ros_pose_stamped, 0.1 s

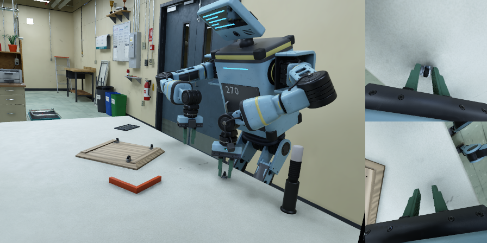R 397 -5 76, -1 0 -100, -94 34 1, 26. L 402 260 19, 0 0 -100, 67 -75 0, 26. Base. Camera 1091 976 419, -54 -82 -20, -84 54 6
right_pose: {position: {x: 0.3969, y: -0.0049, z: 0.0764}, orientation: {x: 0.575, y: -0.818, z: -0.002, w: 0.004}}
right_gripper: {position: 0.0261}
left_pose: {position: {x: 0.4017, y: 0.2598, z: 0.0190}, orientation: {x: -0.934, y: -0.356, z: 0.001, w: 0.002}}
left_gripper: {position: 0.0260}
base: {forward: 0.0000, left: 0.0000, turn_left: 0.000}

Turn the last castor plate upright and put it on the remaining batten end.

right_pose: {position: {x: 0.3969, y: -0.0049, z: 0.0763}, orientation: {x: 0.575, y: -0.818, z: -0.001, w: 0.005}}
left_pose: {position: {x: 0.4015, y: 0.2597, z: 0.0190}, orientation: {x: -0.934, y: -0.356, z: 0.002, w: 0.002}}
left_gripper: {position: 0.0000}
